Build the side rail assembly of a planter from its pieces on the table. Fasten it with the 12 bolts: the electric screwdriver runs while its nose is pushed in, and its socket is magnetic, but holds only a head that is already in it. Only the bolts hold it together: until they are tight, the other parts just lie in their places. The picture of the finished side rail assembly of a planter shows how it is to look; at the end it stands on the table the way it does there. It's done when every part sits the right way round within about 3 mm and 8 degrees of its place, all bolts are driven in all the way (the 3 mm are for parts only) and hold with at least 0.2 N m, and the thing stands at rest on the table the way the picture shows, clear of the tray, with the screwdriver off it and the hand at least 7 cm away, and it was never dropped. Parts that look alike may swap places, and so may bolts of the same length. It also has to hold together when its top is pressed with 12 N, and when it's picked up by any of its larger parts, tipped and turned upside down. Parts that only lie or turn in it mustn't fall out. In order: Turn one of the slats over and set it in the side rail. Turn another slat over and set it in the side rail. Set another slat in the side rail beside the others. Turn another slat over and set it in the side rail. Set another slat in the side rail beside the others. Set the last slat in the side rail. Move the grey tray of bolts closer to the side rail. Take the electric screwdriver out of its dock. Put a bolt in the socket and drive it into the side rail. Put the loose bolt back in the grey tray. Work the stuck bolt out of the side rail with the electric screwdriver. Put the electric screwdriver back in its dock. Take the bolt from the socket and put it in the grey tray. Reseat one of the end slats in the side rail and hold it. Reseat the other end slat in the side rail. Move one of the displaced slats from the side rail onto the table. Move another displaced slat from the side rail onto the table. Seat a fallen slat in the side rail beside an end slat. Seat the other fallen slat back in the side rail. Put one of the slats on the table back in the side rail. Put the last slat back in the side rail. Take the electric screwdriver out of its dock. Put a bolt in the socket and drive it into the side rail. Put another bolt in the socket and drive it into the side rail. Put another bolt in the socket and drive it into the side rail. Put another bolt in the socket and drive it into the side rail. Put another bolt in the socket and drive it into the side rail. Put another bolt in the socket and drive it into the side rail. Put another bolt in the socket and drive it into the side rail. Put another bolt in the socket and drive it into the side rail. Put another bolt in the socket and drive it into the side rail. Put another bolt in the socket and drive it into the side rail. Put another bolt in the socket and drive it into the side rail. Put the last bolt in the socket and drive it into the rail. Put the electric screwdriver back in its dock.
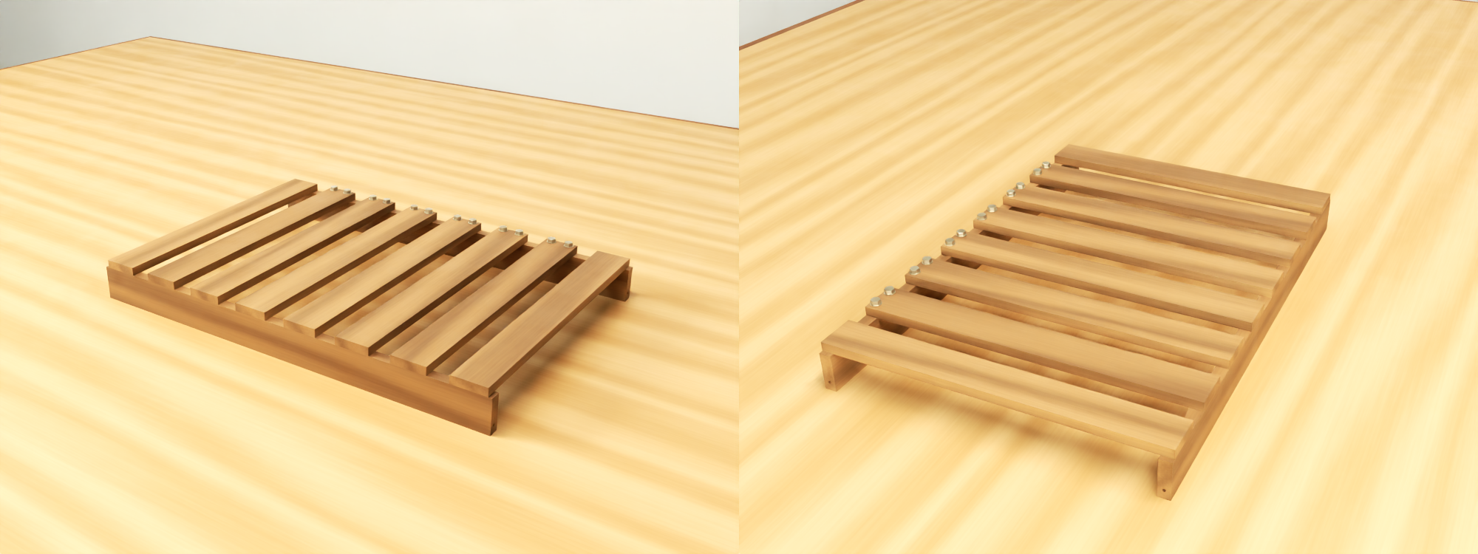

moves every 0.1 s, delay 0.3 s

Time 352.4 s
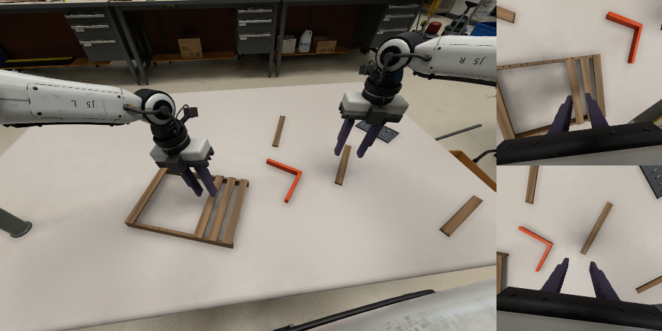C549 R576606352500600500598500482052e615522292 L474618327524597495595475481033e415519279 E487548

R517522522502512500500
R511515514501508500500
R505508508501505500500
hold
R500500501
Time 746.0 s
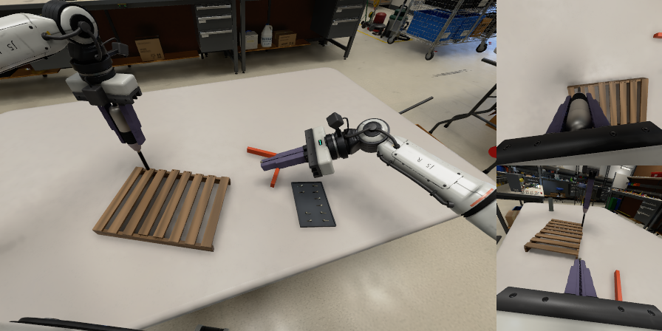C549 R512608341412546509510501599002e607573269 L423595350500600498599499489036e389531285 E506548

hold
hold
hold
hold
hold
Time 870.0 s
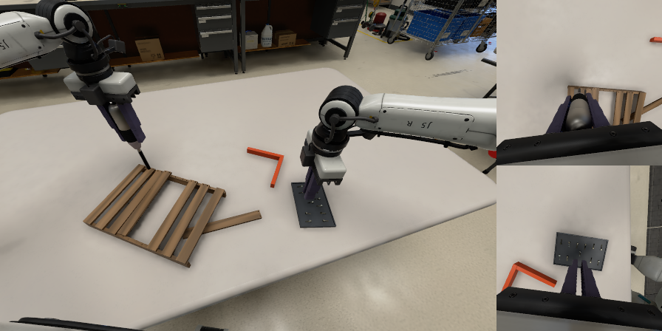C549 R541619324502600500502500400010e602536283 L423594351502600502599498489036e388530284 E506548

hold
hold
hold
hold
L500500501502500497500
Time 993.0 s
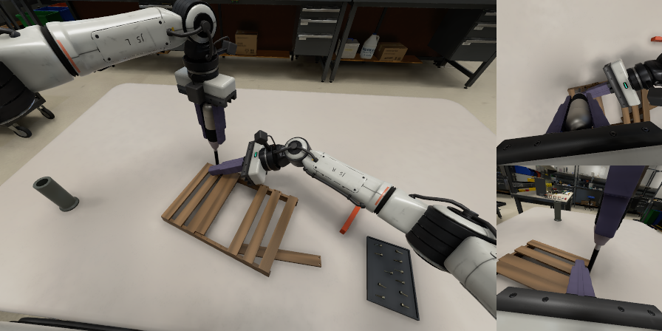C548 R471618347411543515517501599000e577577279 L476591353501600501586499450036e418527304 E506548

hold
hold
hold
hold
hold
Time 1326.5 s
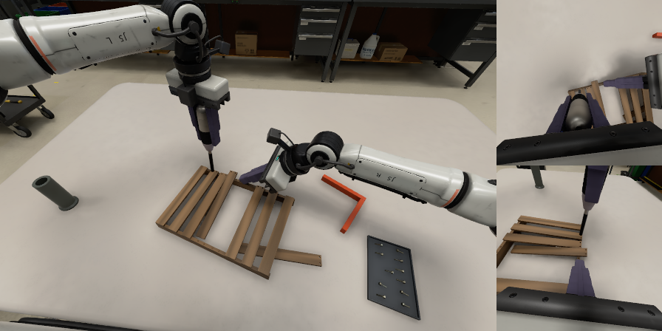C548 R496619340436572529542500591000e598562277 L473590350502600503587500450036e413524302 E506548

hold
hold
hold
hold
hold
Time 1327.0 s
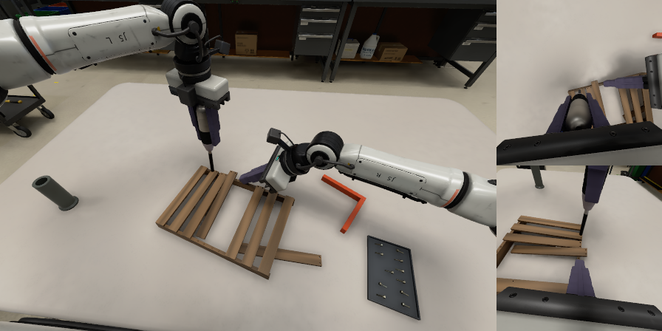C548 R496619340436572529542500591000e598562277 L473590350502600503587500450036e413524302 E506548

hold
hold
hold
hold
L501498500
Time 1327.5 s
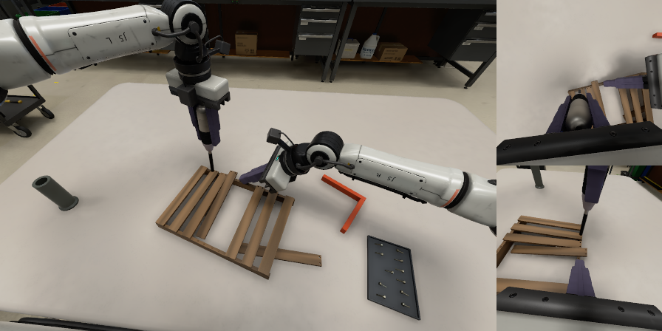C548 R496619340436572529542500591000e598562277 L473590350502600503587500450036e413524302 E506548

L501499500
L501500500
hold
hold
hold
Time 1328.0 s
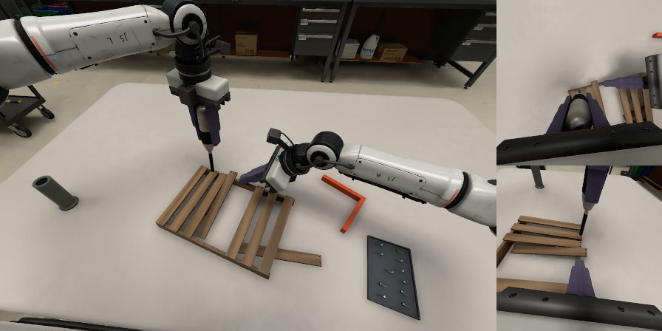C548 R496619340436572529542500591000e598562277 L473590350502600503587500450036e413524302 E506548

hold
L500500500
hold
hold
hold
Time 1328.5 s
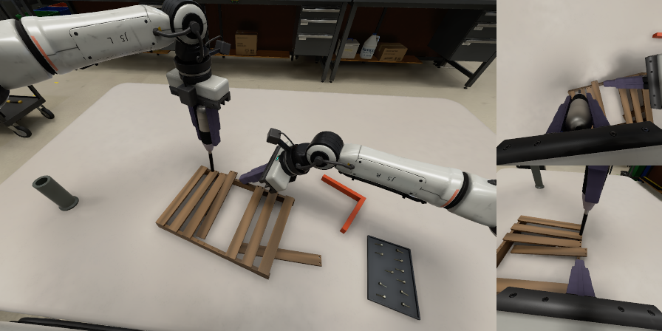C548 R496619340436571529542500591000e598562277 L473590350502600503587500450036e413524302 E506548

hold
hold
hold
hold
hold
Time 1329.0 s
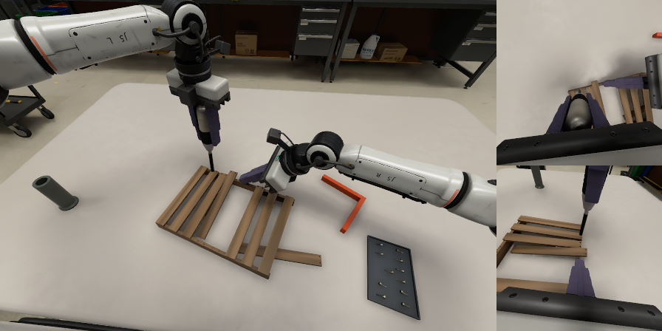C548 R495619340436571529542500591000e598562277 L473590350502600503587500450036e413524302 E506548

hold
hold
hold
hold
hold
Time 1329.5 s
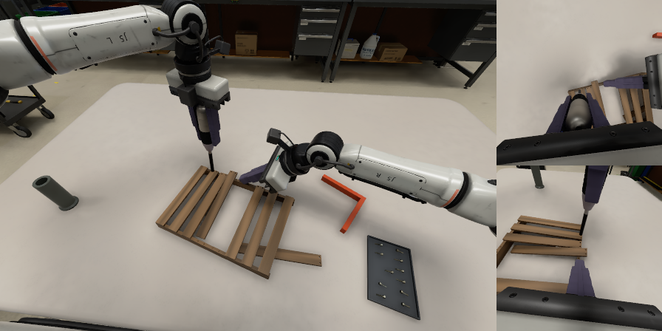C548 R496619340436571529542500591000e598562277 L473590350502600503587500450036e413524302 E506548

hold
hold
hold
hold
hold
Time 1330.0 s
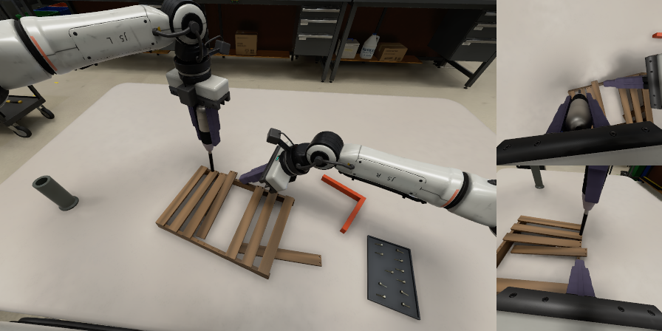C548 R496619340436571529542500591000e598562277 L473590350502600503587500450036e413524302 E506548

hold
hold
hold
hold
hold
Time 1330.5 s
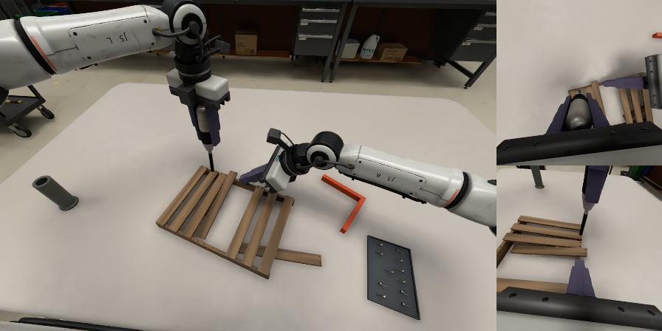C548 R496619340436571529542500591000e598562277 L473590350502600503587500450036e413524302 E506548

hold
hold
hold
hold
hold
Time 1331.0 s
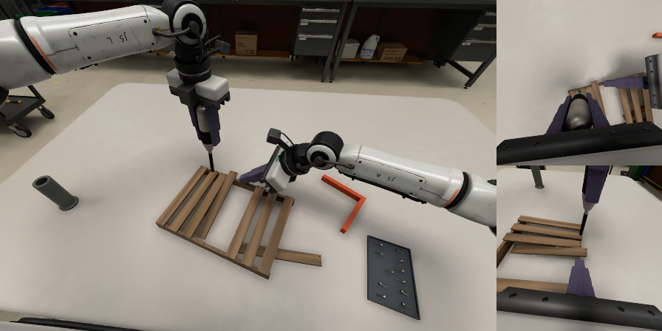C548 R496619340436571529542500591000e598562277 L473590350502600503587500450036e413524302 E506548

hold
hold
hold
hold
hold
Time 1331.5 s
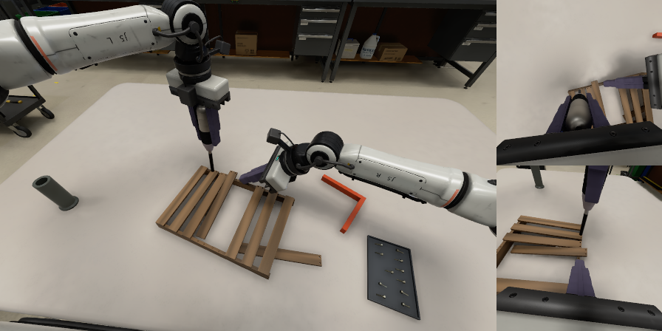C548 R496619340436571529542500591000e598562277 L473590350502600503587500450036e413524302 E506548

hold
hold
hold
hold
hold
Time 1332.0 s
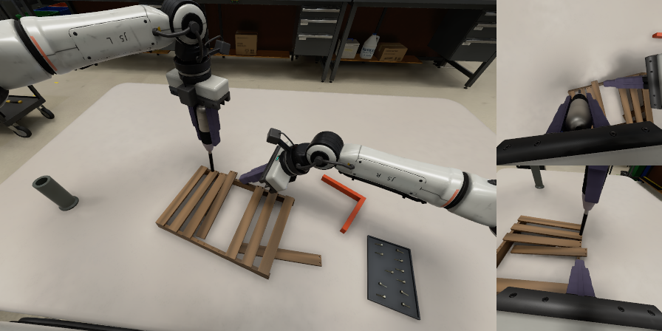C548 R496619340436571529542500591000e598562277 L473590350502600503587500450036e413524302 E506548

hold
hold
hold
hold
hold
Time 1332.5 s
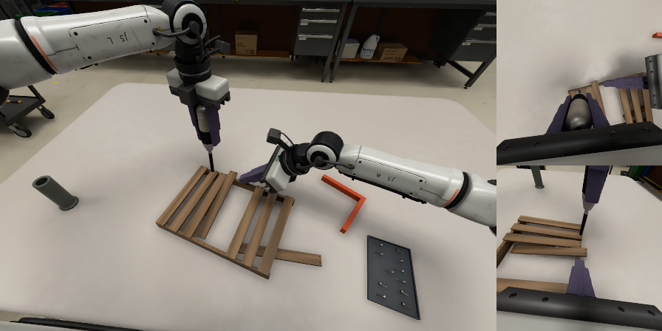C548 R496619340436571529542500591000e598562277 L473590350502600503587500450036e413524302 E506548

hold
hold
hold
hold
hold
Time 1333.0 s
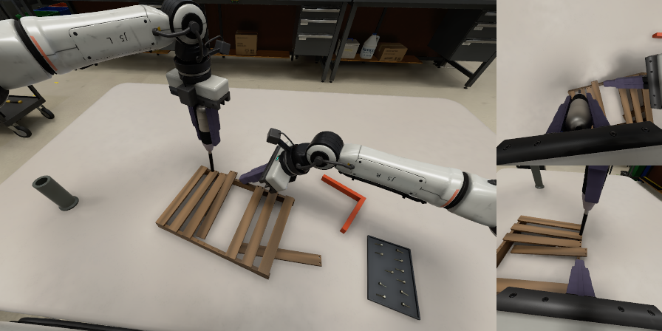C548 R496619340436571529542500591000e598562277 L473590350502600503587500450036e413524302 E506548

hold
hold
hold
hold
hold
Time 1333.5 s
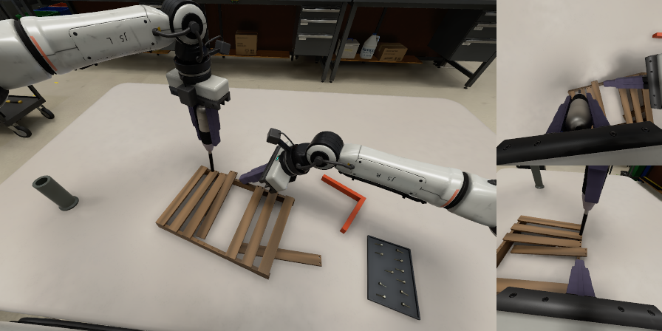C548 R496619340436571529542500591000e598562277 L473590350502600503587500450036e413524302 E506548

hold
hold
hold
hold
hold
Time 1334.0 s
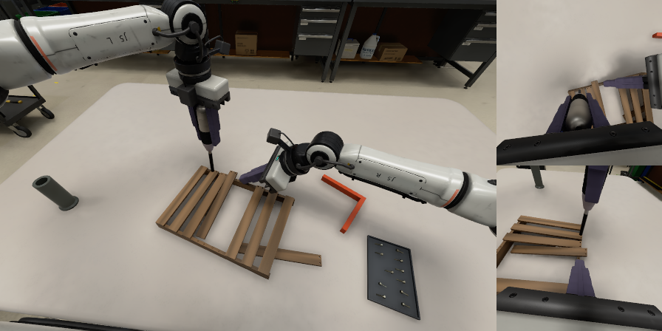C548 R496619340436571529542500591000e598562277 L473590350502600503587500450036e413524302 E506548

hold
hold
hold
hold
hold
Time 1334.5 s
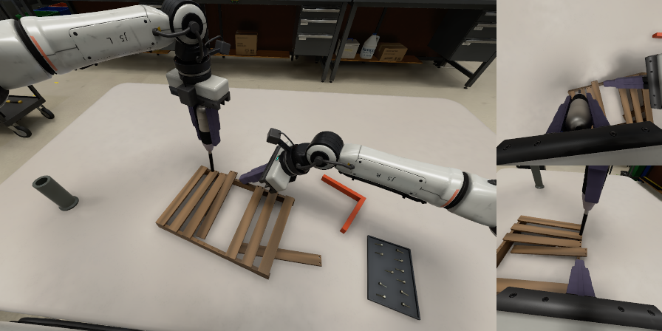C548 R496619340436571529542500591000e598562278 L473590350502600503587500450036e413524302 E506548

hold
hold
hold
hold
hold
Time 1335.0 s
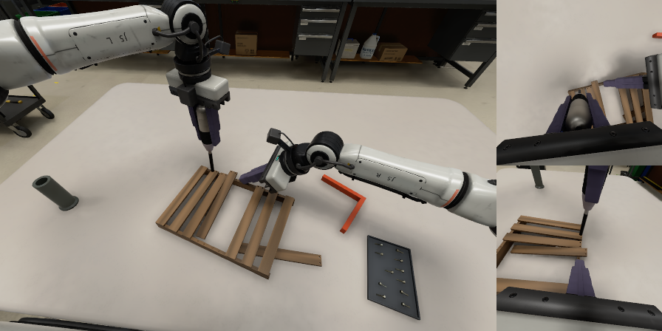C548 R496619340436571529542500591000e598562277 L473590350502600503587500450036e413524302 E506548

hold
hold
hold
hold
hold
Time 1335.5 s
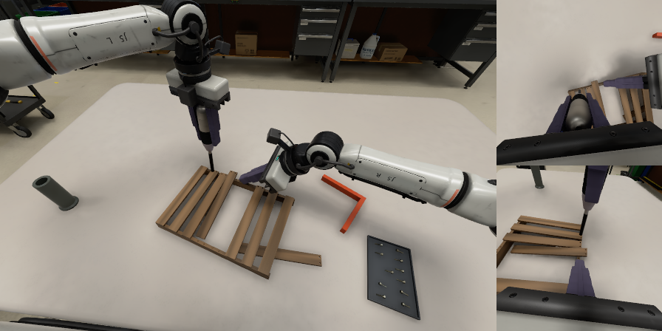C548 R496619340436571529542500591000e598562277 L473590350502600503587500450036e413524302 E506548

hold
hold
hold
hold
hold
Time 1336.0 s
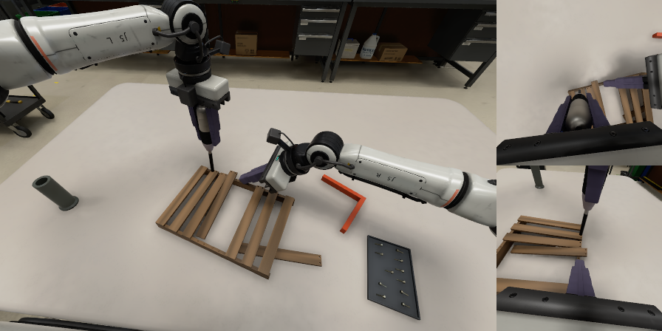C548 R496619340436571529542500591000e598562277 L473590350502600503587500450036e413524302 E506548

hold
hold
hold
hold
L501502500
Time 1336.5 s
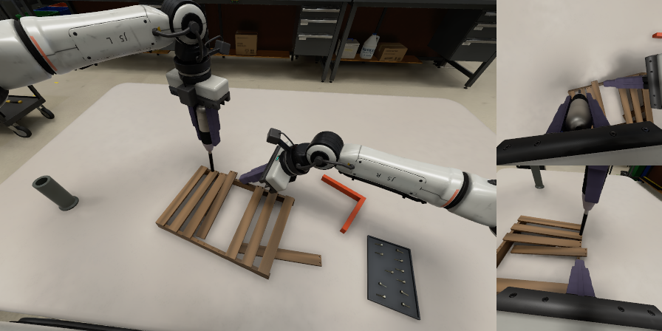C548 R496619340436572529542500591000e598562277 L473590350502600503587500450036e413524302 E506548

L501504500
L500505500
L500507500
L500508500
hold
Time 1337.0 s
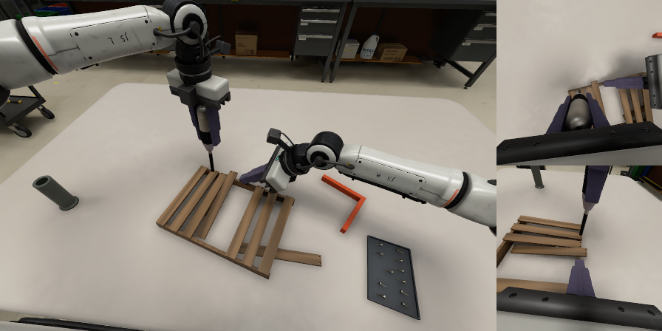C548 R496619340437572529542500591000e598562278 L473590350502600503587500450036e413525303 E506548

hold
hold
hold
hold
L500505500
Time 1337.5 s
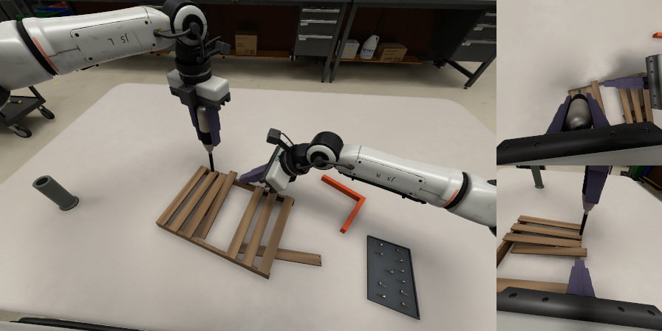C548 R496619340436571529542500591000e598562278 L473590350502600503587500450036e413525303 E506548

L500503500
L500502499
L500501499
hold
L500500500
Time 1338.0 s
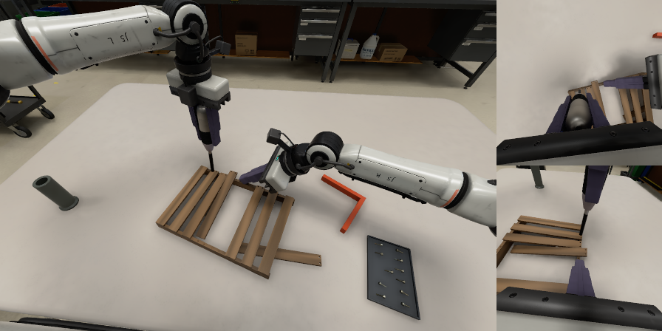C548 R495619340436571529542500591000e598562278 L473590350502600503587500450036e413525303 E506548

hold
hold
L500502499
L500504499
L500505499
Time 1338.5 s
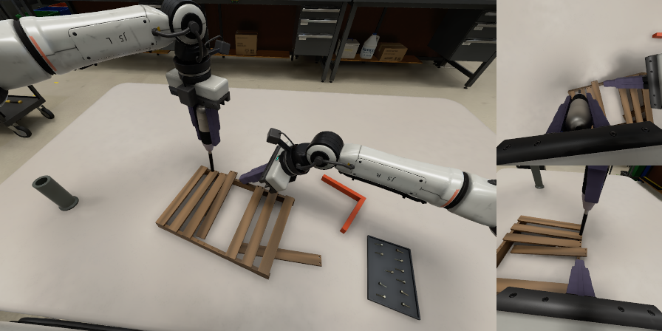C548 R496619340436571529542500591000e598562277 L473590350502600503587500450036e413524302 E506548

L500507500
hold
L500508500
hold
hold
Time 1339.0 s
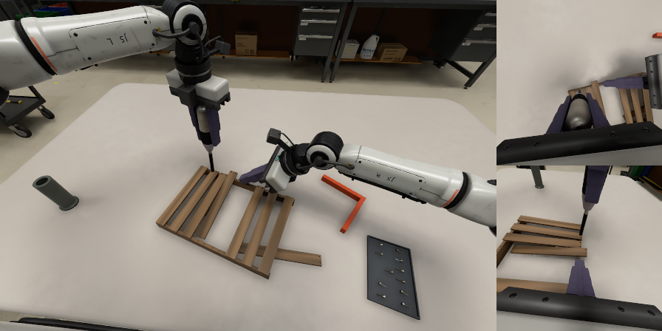C548 R496619340437571529542500591000e598562278 L473590350502600503587500450036e413525303 E506548

hold
hold
L500505500
L500502500
L500501500
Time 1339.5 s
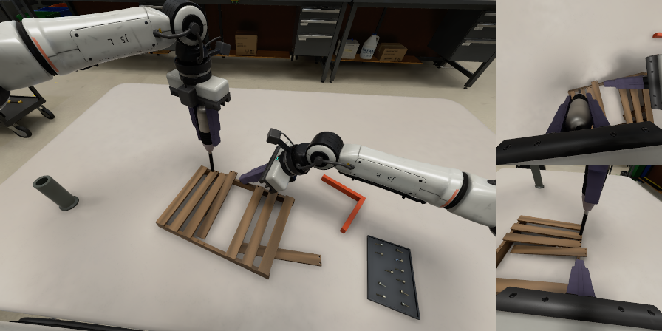C548 R496619340437571529542500591000e598562278 L473590350502600503587500450036e413525303 E506548

L500500500
hold
L500499500
hold
hold
